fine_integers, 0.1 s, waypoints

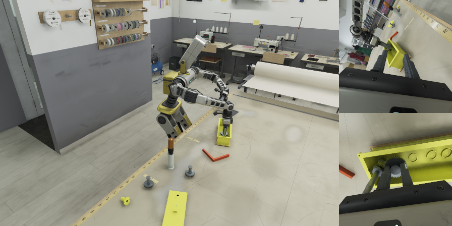R 481 -293 79, 0 -5 -100, -22 97 -5, 24. L 371 22 145, -1 -98 -21, -34 20 -92, 40. Base. Camera 653 -1723 982, -35 81 -48, 92 40 1
48119,-29306,7902,3483,-31205,779,2413,37064,2225,14514,3895,-22472,18216,3956,0,0,0

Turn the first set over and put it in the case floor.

48015,-29569,7902,3279,-31216,52,0,36952,2317,14566,3820,-22326,18396,3956,-42,0,-3
